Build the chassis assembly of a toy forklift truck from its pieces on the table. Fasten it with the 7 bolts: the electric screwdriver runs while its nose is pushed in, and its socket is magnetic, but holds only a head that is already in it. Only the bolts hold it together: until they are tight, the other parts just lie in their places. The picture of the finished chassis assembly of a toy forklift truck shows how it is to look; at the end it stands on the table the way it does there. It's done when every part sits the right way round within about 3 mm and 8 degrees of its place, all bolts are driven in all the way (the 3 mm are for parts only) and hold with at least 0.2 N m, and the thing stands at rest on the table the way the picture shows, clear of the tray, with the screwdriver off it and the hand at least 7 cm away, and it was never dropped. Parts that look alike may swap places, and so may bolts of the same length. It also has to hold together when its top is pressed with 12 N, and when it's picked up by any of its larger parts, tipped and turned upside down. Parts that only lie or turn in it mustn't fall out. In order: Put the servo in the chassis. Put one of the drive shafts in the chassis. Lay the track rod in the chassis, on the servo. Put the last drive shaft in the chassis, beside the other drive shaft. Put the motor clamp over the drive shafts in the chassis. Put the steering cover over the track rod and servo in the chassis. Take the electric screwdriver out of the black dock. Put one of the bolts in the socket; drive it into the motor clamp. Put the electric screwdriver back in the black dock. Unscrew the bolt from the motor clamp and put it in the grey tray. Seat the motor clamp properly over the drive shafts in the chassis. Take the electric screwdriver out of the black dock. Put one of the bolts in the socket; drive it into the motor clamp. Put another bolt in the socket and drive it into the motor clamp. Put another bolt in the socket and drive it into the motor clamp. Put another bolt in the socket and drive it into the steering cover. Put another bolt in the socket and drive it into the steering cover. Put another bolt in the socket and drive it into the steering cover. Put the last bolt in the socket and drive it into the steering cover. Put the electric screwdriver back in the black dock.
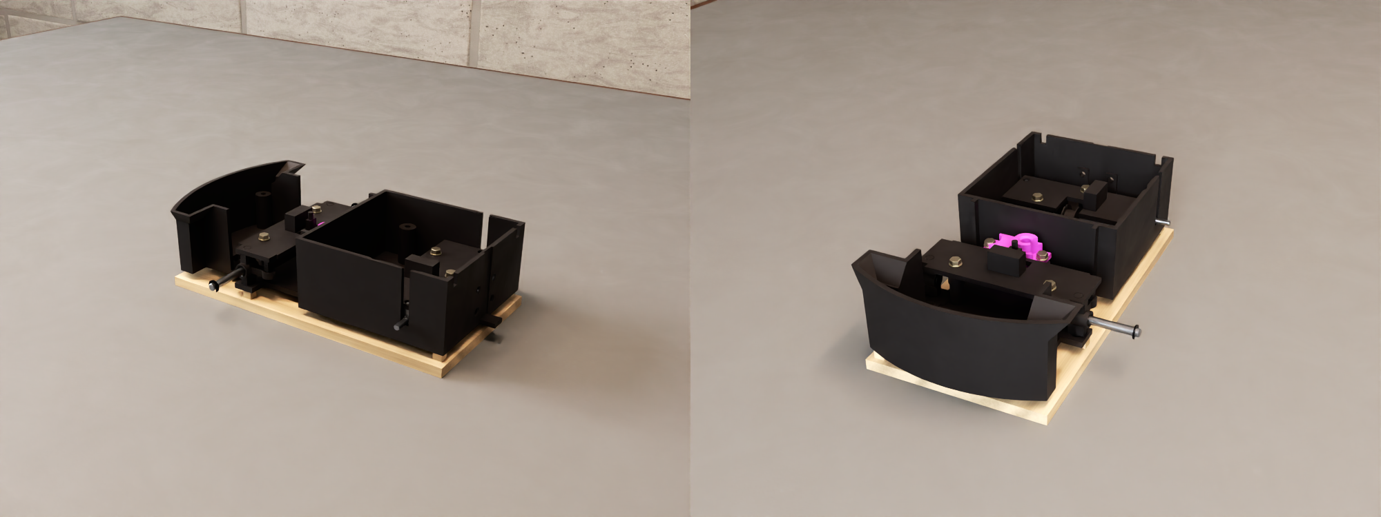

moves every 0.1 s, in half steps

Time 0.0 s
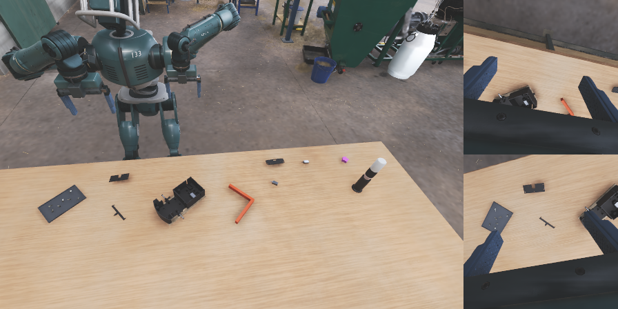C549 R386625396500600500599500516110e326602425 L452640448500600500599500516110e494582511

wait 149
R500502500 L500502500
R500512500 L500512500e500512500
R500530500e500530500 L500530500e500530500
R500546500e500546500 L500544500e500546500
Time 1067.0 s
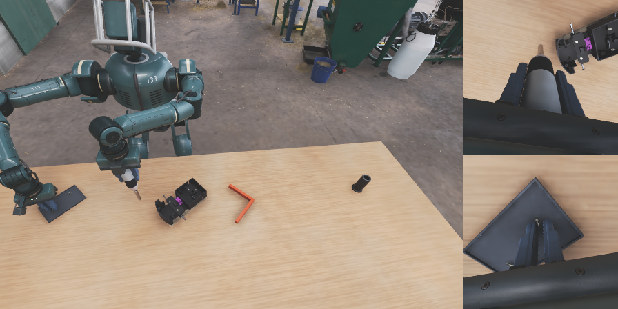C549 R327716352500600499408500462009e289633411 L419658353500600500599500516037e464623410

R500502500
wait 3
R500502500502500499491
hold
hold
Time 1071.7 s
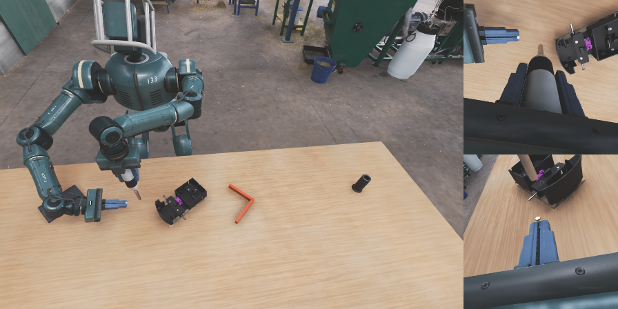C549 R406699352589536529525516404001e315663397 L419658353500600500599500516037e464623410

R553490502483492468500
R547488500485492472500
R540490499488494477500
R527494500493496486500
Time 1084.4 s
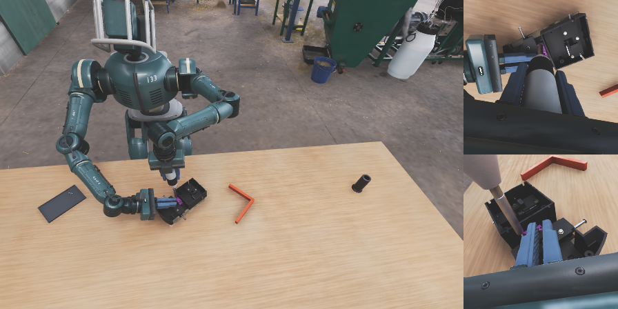C549 R450702357588536530532500405007e351666393 L449672365500600500599500516037e498628421

hold
hold
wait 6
L500502500
L498504501
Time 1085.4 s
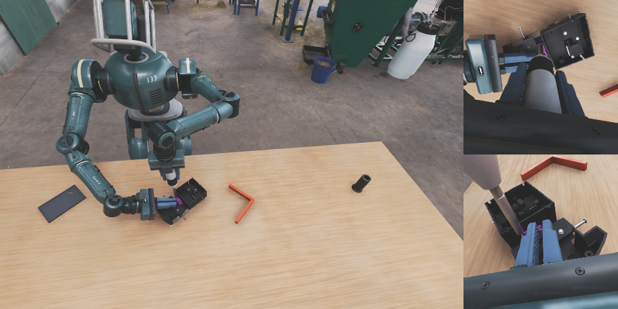C549 R450702357588536530532500405007e351666393 L449672365500600500599500516037e498628421

L498506501
L500504500
L500504500
L500504500
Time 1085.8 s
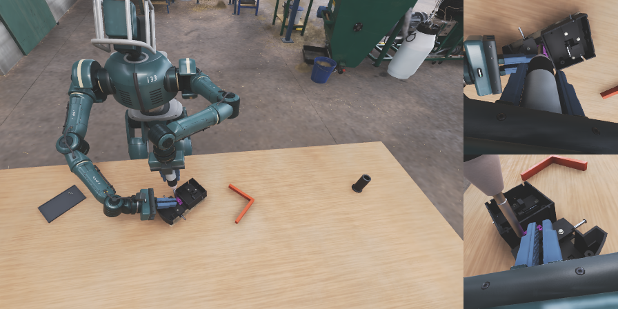C549 R450702357588536530532500405007e351666393 L449673365500600500599500516037e498629421

L500504500
L500504500
hold
hold
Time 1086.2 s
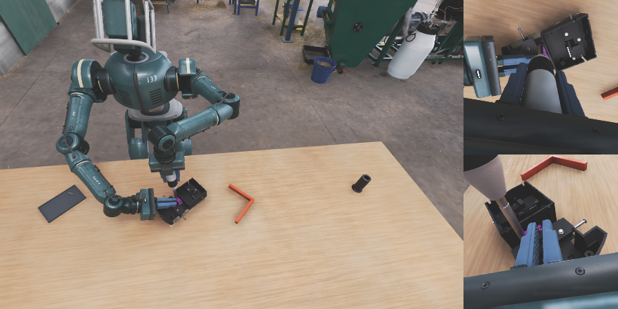C549 R450702357588536530532500405007e351666393 L449675365500600500599500516037e498629421

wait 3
L500500500
L500504500
L500508500
hold
L500508500
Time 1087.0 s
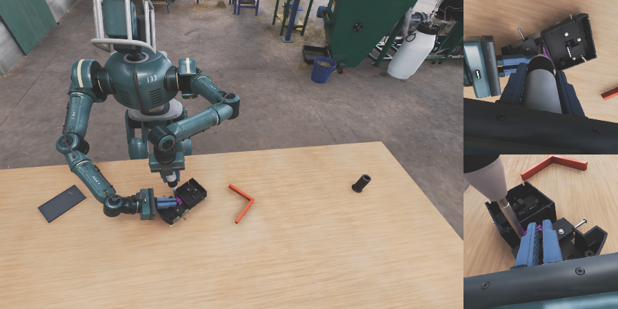C549 R450702357588536530532499405007e351666393 L449675365500600500599500516037e498630421

hold
L500508500
hold
L500508500
